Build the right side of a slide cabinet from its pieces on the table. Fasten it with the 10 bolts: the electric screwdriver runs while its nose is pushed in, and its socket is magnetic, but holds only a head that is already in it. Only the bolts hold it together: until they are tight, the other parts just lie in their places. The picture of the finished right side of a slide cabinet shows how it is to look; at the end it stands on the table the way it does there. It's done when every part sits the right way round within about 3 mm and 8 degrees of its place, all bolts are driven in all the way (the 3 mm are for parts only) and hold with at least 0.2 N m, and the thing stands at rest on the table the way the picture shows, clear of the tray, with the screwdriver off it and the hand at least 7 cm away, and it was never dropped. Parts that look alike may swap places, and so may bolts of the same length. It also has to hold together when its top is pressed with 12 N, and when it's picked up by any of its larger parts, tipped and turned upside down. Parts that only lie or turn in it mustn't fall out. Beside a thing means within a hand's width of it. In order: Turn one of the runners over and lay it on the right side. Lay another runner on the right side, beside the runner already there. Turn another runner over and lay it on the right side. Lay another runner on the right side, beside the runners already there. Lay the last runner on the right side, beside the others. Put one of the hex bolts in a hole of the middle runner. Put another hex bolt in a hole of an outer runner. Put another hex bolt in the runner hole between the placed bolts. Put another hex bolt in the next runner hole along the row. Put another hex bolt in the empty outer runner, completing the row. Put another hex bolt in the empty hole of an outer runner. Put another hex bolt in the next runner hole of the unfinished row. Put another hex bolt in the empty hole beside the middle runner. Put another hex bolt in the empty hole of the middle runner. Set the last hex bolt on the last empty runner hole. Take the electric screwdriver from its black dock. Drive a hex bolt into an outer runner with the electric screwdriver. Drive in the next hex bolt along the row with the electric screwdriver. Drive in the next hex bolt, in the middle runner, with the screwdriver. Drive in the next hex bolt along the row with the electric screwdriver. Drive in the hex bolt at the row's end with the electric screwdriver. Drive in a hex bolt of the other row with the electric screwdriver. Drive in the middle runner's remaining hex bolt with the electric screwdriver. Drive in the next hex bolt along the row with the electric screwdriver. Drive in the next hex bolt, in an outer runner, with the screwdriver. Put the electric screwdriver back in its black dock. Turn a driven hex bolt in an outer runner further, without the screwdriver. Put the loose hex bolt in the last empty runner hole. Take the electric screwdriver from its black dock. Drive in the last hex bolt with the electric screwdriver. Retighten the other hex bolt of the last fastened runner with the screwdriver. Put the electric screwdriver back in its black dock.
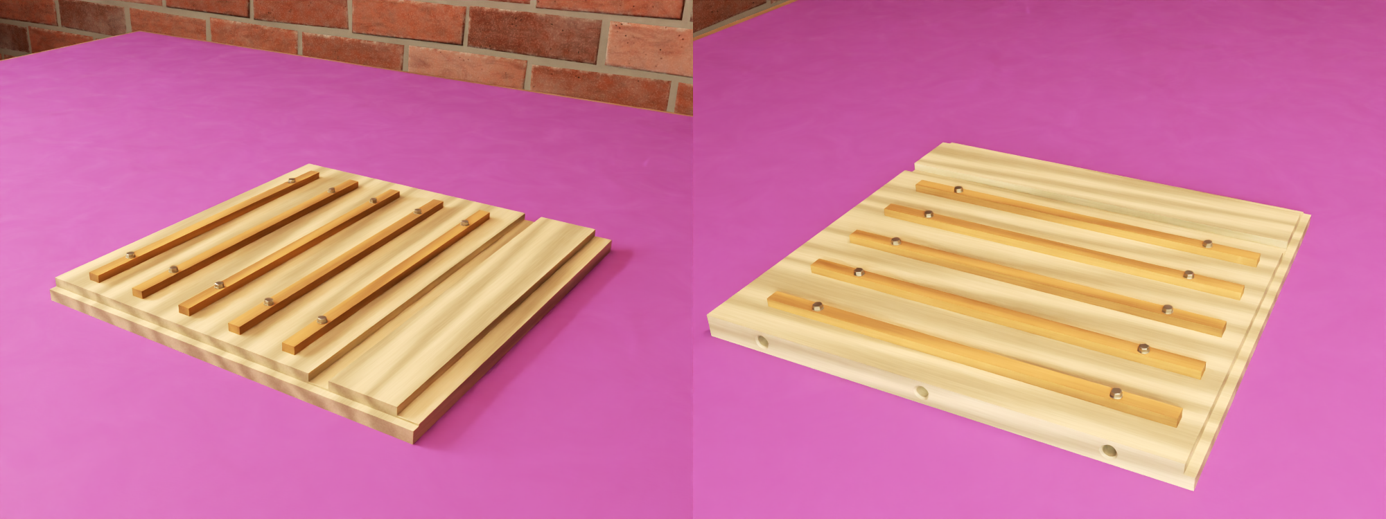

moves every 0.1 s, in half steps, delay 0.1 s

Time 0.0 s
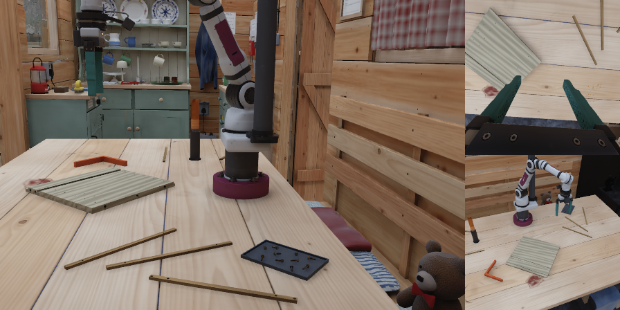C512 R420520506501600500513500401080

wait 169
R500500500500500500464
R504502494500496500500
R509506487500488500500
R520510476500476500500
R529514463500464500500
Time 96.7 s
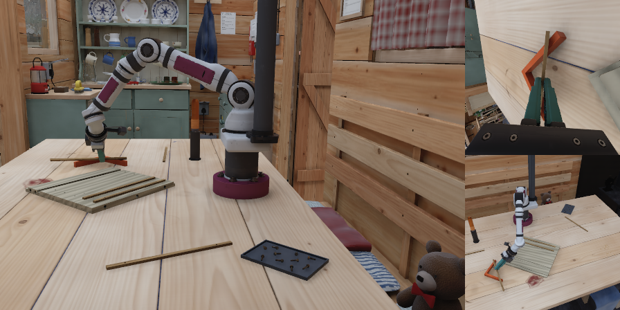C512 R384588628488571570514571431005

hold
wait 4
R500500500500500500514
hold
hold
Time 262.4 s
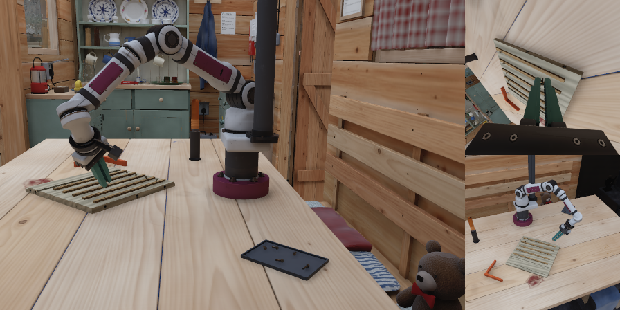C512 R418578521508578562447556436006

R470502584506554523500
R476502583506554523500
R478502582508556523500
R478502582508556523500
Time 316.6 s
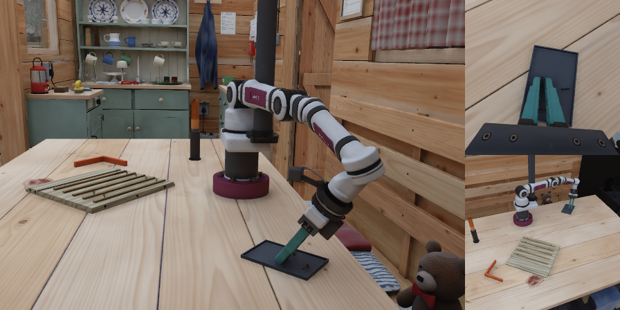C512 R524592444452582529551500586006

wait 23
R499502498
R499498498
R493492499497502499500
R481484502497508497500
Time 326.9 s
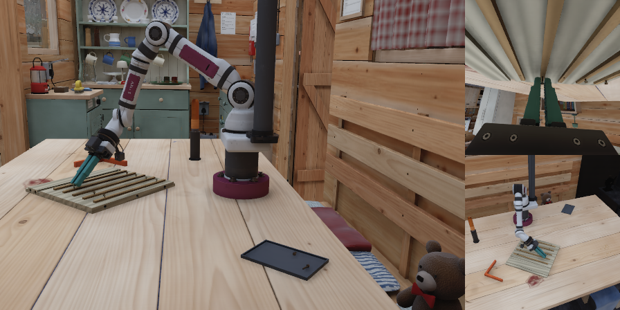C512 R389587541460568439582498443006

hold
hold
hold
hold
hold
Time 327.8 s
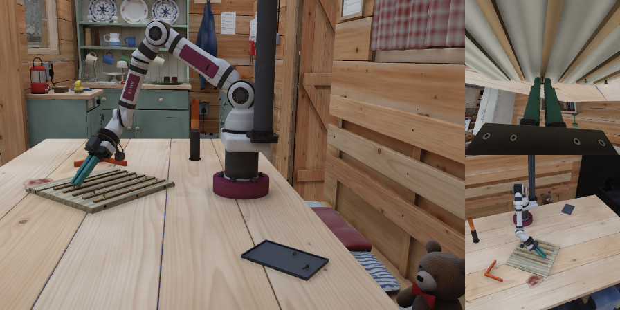C512 R389587541460568439582498443006

hold
hold
hold
hold
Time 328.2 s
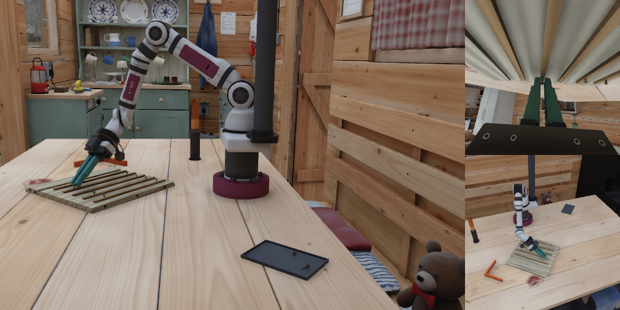C512 R389587541460568439582498443006

hold
R500502500
R500498500500500500500
R500496500
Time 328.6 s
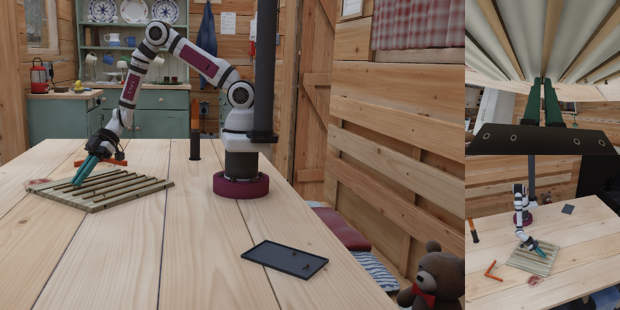C512 R389587541460568439582498443006

R498496501
hold
hold
R500502500
hold
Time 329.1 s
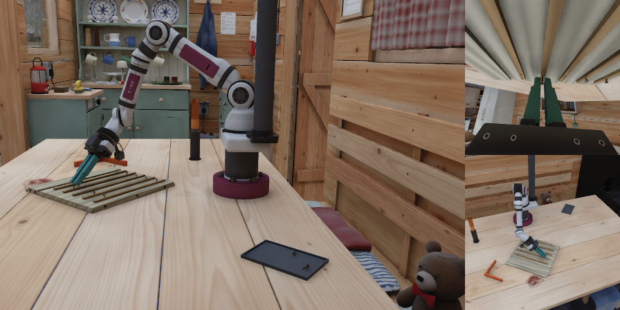C512 R389586541460568439582498443006

R500502500
R500502500
R500504500
hold
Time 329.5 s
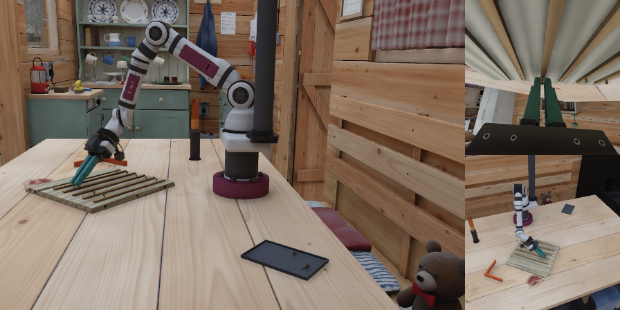C512 R389587541460568439582498443006

R502504499
R502506499
hold
hold
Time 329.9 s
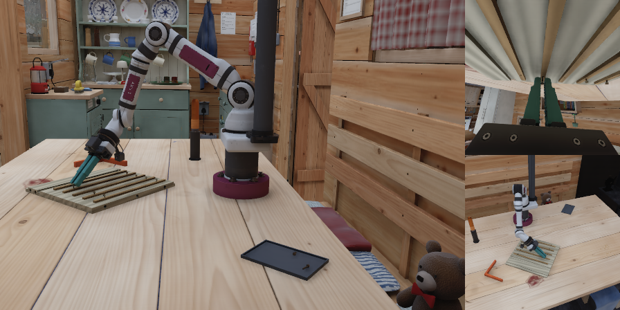C512 R389587541459568439582498443006

hold
hold
hold
hold
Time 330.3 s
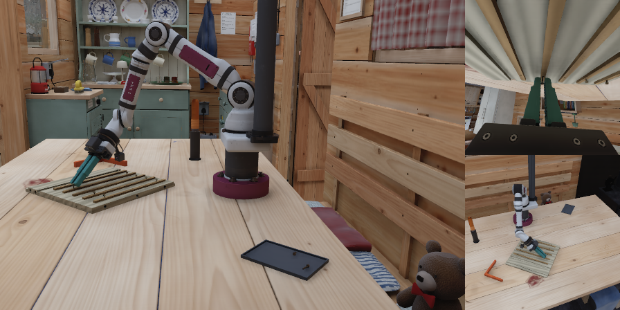C512 R389587541459568439582498443006

hold
hold
hold
hold
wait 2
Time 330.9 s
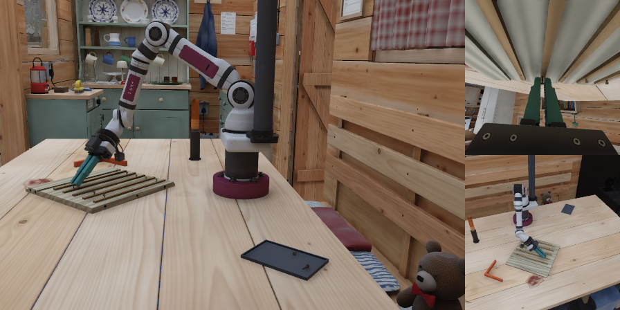C512 R389587541459568439582498443006

hold
hold
hold
hold
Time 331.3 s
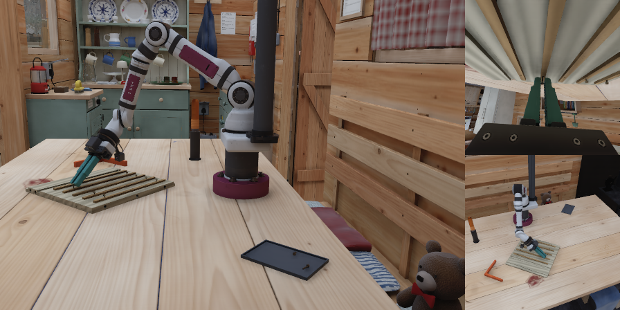C512 R389587541459568439582498443006

hold
hold
hold
hold
hold
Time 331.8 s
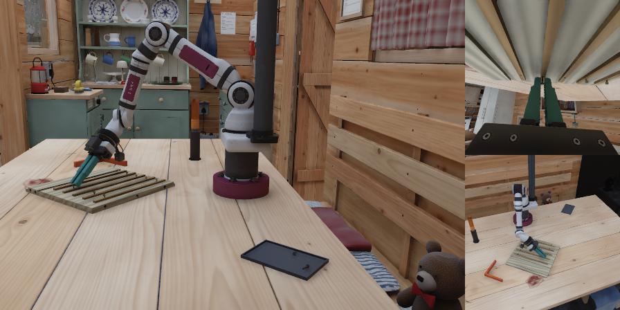C512 R389587541459568439582498443006

hold
R502500499500500500500
R502496499
hold
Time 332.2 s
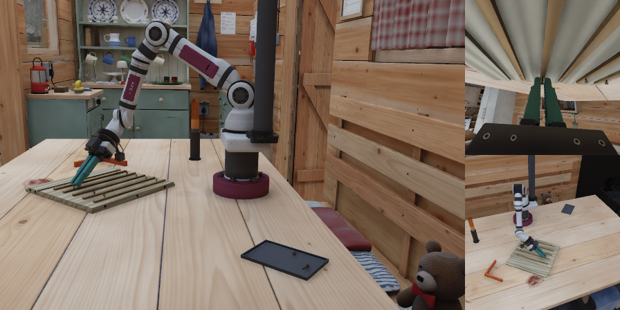C512 R389587541459567439582498443006

R503498501
hold
R500500500
hold
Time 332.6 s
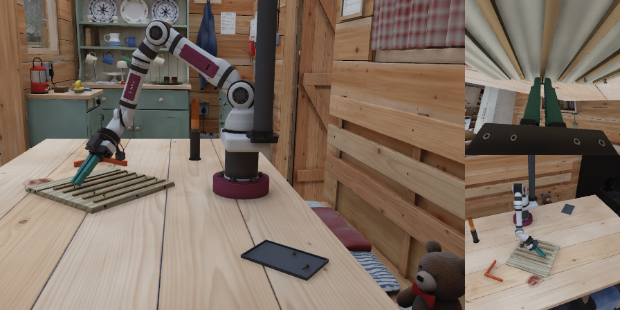C512 R390586541459568439582498443006

R500502500
hold
R500502500
R500504500
R498506501
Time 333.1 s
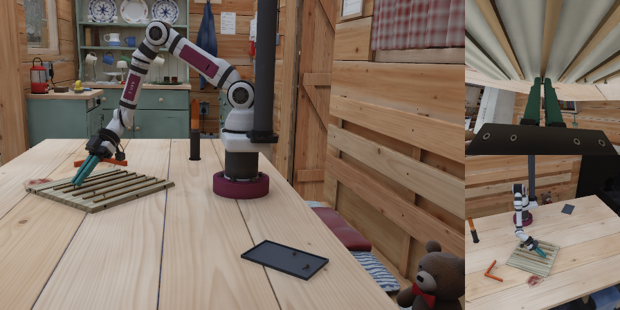C512 R390587541459568439582498443006

hold
R501506502
hold
R500506500
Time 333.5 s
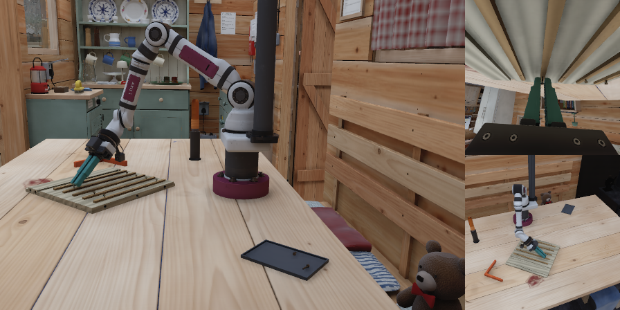C512 R390587542459567438582498443006

hold
hold
hold
hold
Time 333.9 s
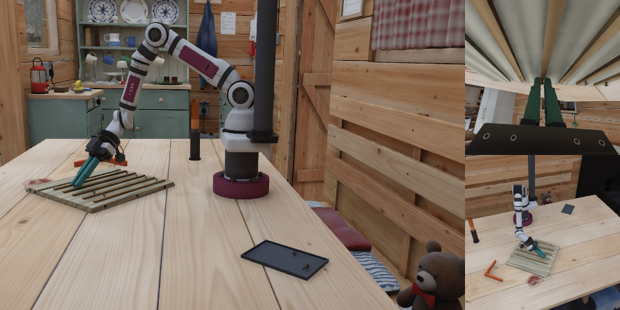C512 R389588542459568438582498443006

hold
hold
hold
hold
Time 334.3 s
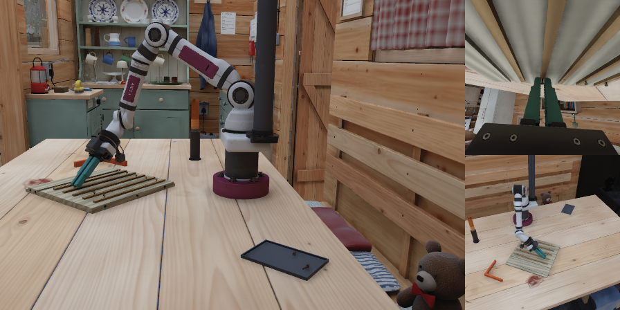C512 R389588542459568439582498443006

hold
hold
hold
hold
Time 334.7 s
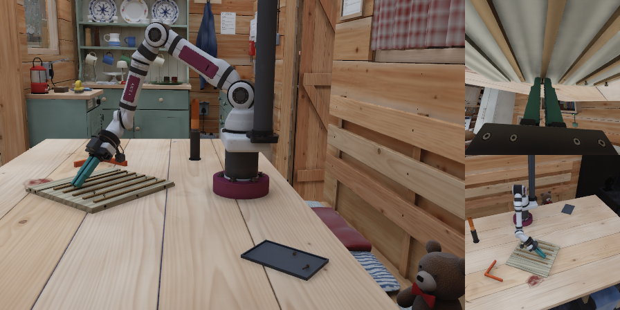C512 R389588542459568439582498443006

hold
hold
hold
hold
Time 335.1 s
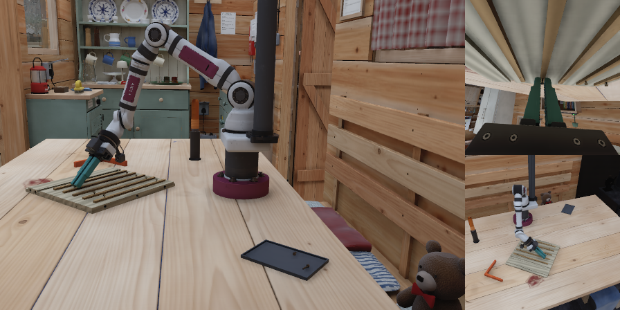C512 R389588542459568439582498443006

hold
hold
hold
hold
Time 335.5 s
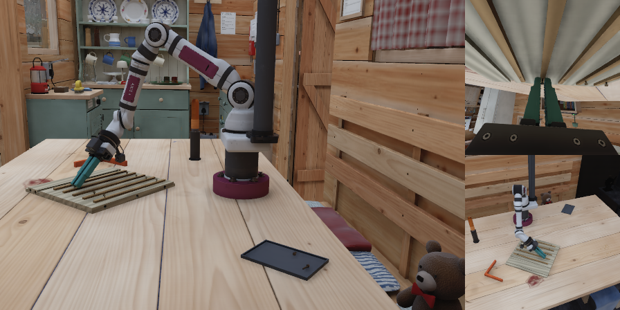C512 R389588542459568439582498443006

hold
hold
R500500500500500500514
R500500500500500500507
hold
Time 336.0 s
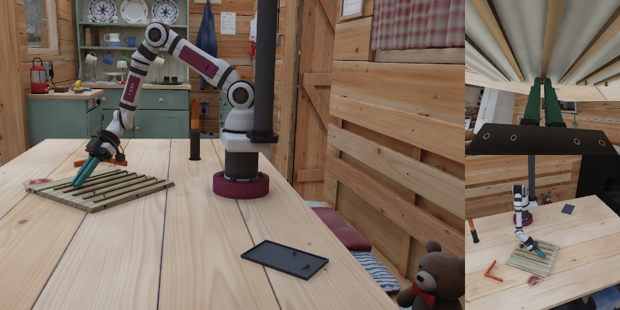C512 R390588542459567438582498443006

hold
hold
hold
hold
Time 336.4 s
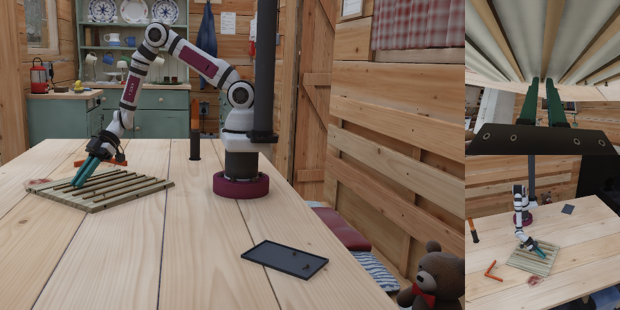C512 R390588542459568439582498443013

R500496500
R502490499500500500503
R509484491501498497500
R520478482502496495500
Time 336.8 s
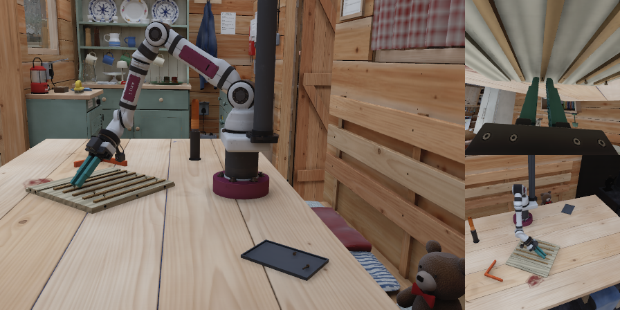C512 R390586541459568439582498443016

R536476468504494489500
R554480455505490482500
R565484444505488478500
R570488437506486475500
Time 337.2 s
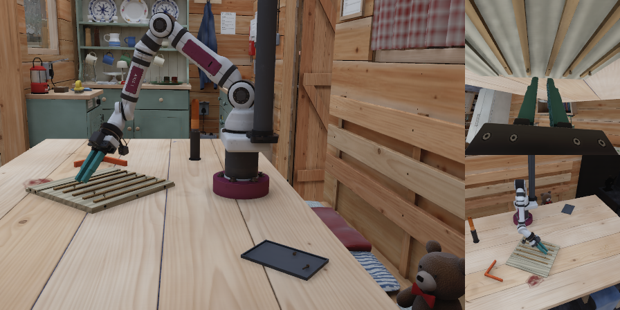C512 R397582536467572439584494446016

R576488435508486474500
R578488436509486472500
R581490437509486472500
R582492439511486471500
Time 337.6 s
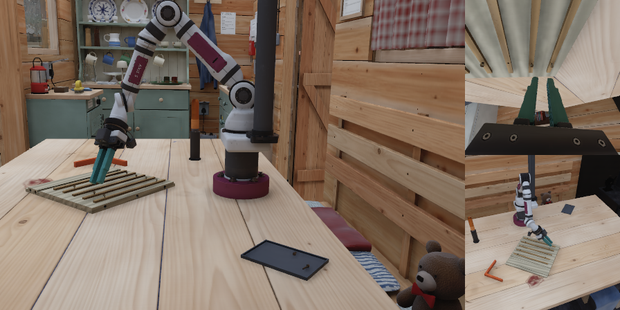C512 R412580523485580442586482453016

R585492439514486472500
R585492441514488472500
R588494442516488473500
R587496445518488472500
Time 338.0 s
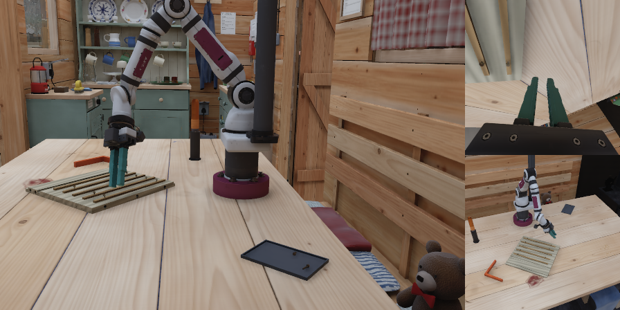C512 R430578510506586450585469458016

R586498443521488473500
R584498442521490475500
R584502442522490477500
R582504443526490479500
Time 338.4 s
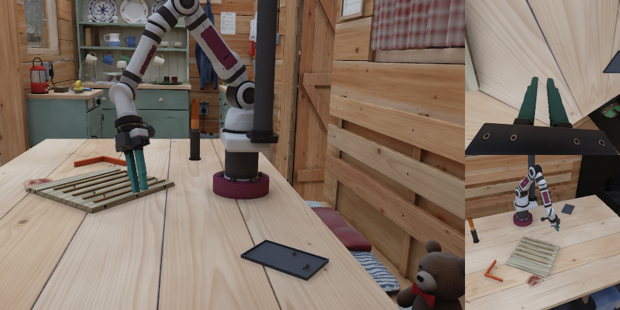C512 R449577498527590466582460458016

R583506445527490481500
R583506447527490483500
R584506448529490487500
R585506446529492491500
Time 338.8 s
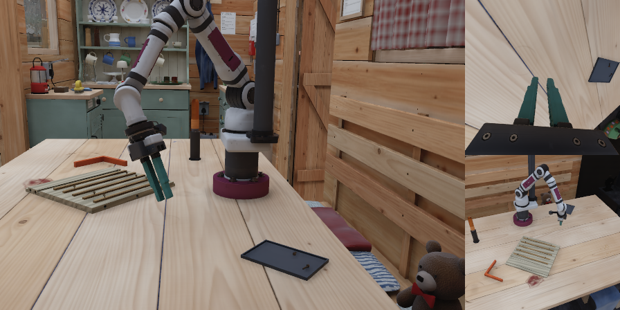C512 R464578488538591485580459456016

R585510446528492494500
R588514447528492494500
R589512449529492496500
R590510452527492501500
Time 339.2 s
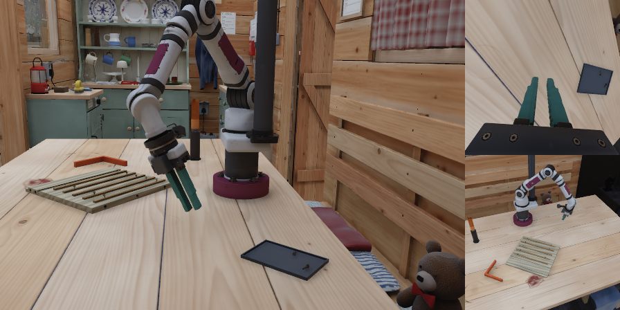C512 R482580477542591507582466453016

R592508451526492504500
R590508452524492504500
R589510453522492505500
R589512455520492506500
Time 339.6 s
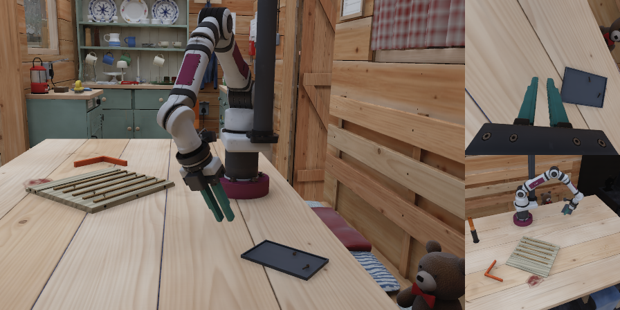C512 R500582468538588528585478453016

R591510454519492509500
R592510456519490509500
R588510462518490510500
R581512465513492509500
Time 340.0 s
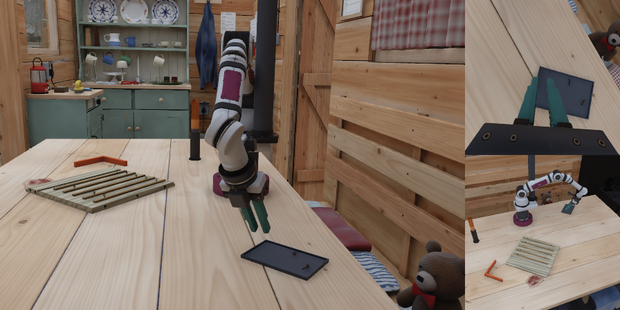C512 R521584458528584546590493458016

R563516474510496507500
R545522482505498502500
R524522489503498501500
R511516495
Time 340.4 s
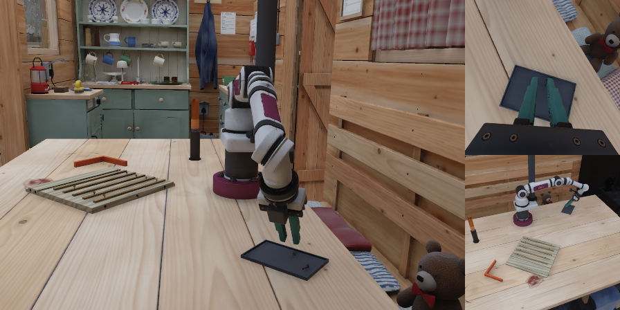C512 R531586453522582552592500461016

R504510498
hold
hold
hold
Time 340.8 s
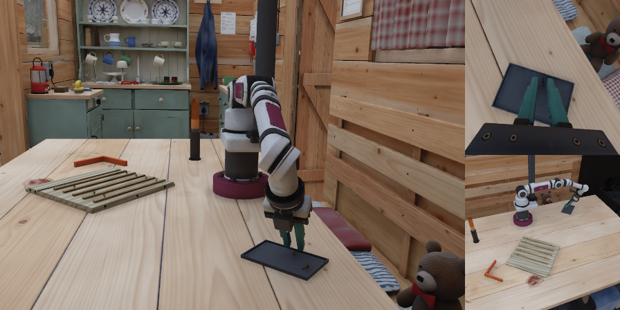C512 R533589453522582552592500461016

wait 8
R500500500500500500497
R499502498
R499506498500500500507
R500510500
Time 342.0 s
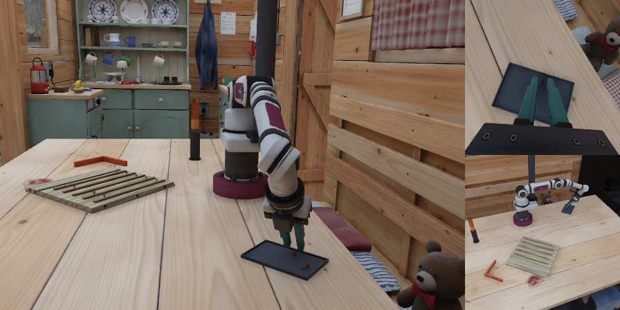C512 R533589453522582552592500461016

R500512500
R502514499500500500515
R502512499
R500508500500500500486
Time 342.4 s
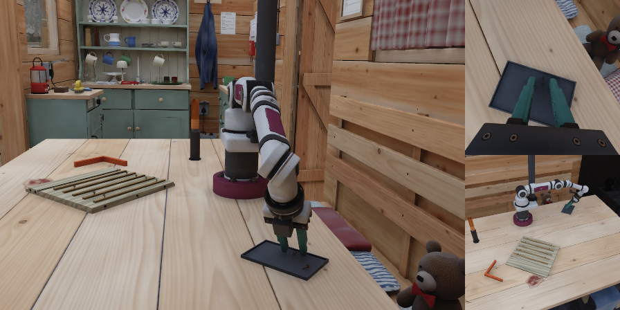C512 R533592453522582553592500461029

R500504500
hold
R500502500498500501481
hold
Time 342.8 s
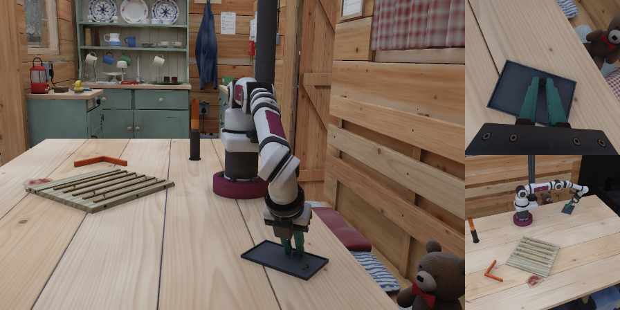C512 R533592453522582552592500461007

R498502501500498500500
hold
hold
hold
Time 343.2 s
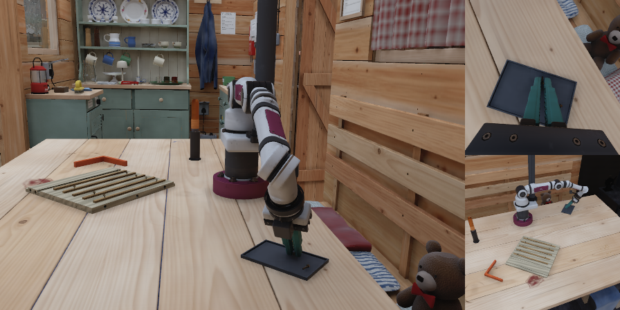C512 R533592453522582552592500462006

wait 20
R500498500
R498494501
R486488504497502499500
R471484509496502495500
R450482516491504491500
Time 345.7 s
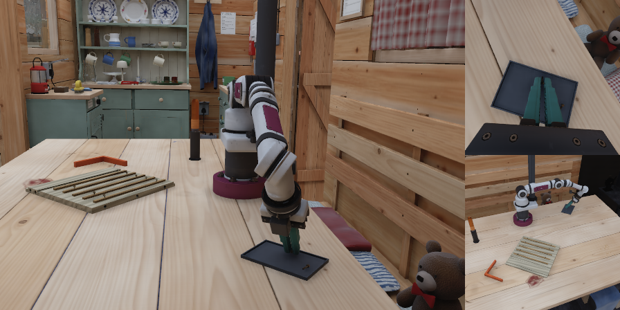C512 R531591453523583551592498461006

R432484524489504490500
R416482532484504490500
R408482535482504489500
R406482539481506487500
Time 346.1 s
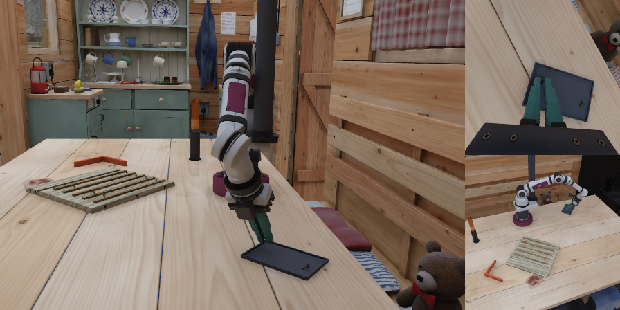C512 R516587458532585541590487459006

R405482543479506488500
R404480546476504491500
R405480548475504494500
R405480548475506494500
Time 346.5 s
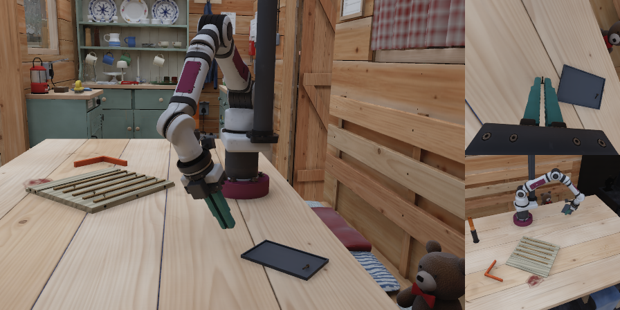C512 R497584467541588524586472458006

R405482548473506495500
R408482549471506498500
R411482550470506503500
R411484551469506505500
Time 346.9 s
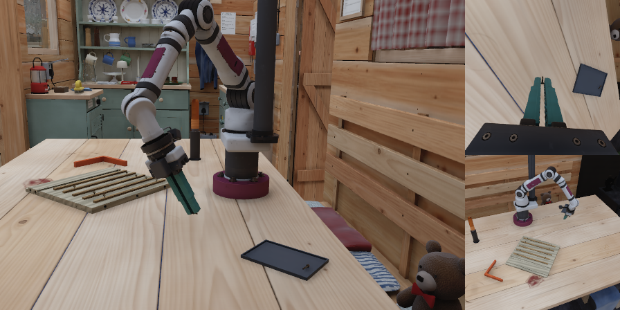C512 R476580478545589500582459461006

R408484553470506507500
R409484557469506510500
R410486559470506511500
R411490560470506516500
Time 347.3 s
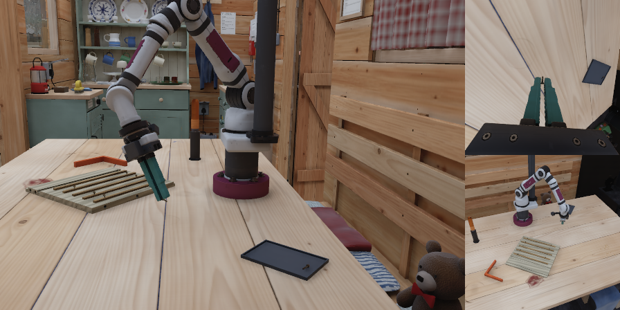C512 R459577488540589480583455467006

R412492558471508518500
R415494559472508521500
R416494562474508525500
R416498562475508527500
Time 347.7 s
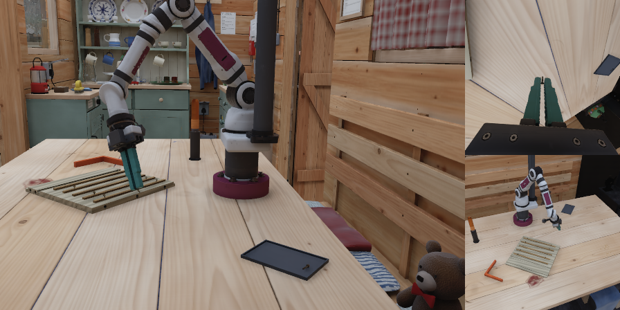C512 R442575500527587459586459471006

R416500562478510528500
R415504565480510529500
R417508569481510531500
R418510570484510532500
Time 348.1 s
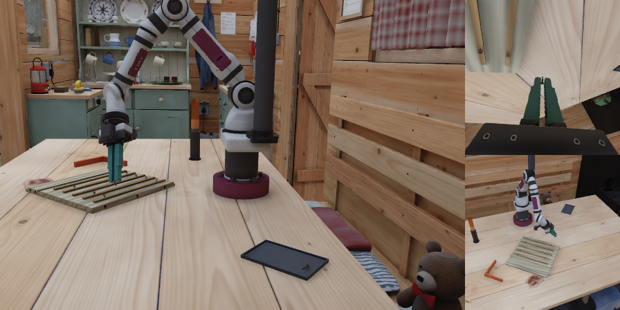C512 R424575513508582443591471471006

R419510568486512533500
R422512564488512532500
R425516563488512532500
R435522556491510528500
